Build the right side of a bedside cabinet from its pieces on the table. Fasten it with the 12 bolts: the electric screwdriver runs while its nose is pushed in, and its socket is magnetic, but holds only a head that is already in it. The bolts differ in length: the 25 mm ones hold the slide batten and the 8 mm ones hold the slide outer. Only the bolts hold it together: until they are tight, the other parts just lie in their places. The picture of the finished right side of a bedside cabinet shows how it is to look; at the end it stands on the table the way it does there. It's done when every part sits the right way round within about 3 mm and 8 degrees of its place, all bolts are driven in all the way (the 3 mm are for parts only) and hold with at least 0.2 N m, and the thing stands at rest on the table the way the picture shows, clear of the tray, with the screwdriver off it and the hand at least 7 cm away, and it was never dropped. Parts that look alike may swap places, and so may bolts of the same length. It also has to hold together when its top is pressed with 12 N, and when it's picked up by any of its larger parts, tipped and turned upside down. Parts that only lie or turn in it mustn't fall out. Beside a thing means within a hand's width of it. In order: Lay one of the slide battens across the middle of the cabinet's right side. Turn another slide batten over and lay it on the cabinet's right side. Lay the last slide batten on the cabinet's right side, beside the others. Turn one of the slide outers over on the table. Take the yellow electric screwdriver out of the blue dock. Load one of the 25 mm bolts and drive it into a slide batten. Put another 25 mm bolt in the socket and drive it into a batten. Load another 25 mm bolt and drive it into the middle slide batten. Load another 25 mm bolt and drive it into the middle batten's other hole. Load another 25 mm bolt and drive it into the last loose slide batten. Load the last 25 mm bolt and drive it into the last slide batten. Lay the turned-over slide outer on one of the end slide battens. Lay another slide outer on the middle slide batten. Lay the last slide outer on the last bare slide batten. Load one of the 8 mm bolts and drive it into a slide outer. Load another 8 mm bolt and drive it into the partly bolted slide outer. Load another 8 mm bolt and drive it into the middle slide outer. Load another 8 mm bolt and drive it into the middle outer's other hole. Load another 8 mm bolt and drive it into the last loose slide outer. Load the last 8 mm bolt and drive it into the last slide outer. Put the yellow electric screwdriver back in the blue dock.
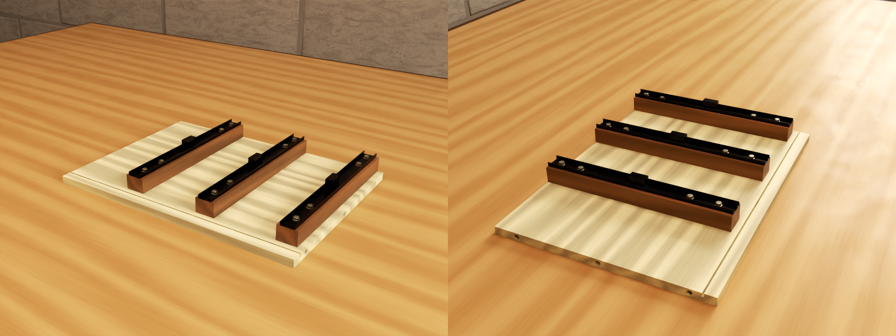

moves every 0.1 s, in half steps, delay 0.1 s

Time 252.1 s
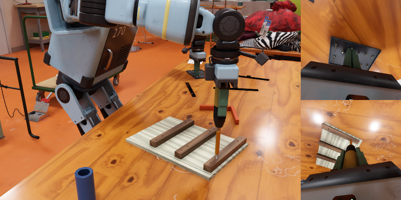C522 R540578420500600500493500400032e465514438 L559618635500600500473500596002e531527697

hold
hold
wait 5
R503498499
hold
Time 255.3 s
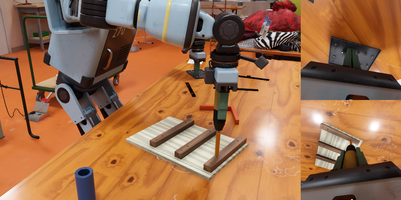C522 R540581420500600500492500400032e466515438 L559618635500600500473500596002e531527697

R498516499
hold
R500518500
hold
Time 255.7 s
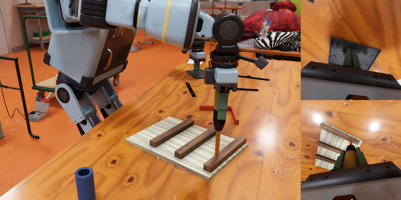C522 R540581420500600499492499400032e466515438 L559618635500600500473500596002e531527697

R500520500
hold
hold
R501522498
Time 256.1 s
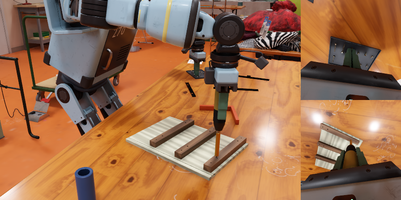C522 R540581420500600499492499400032e466515438 L559618635500600500473500596002e531527697

hold
L501500498
R498524499
hold
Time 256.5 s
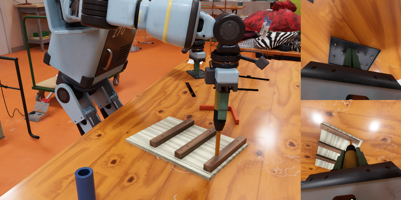C522 R540581420500600500492500400032e466515438 L559618635500600500473500596002e531527697

hold
hold
hold
R501524498
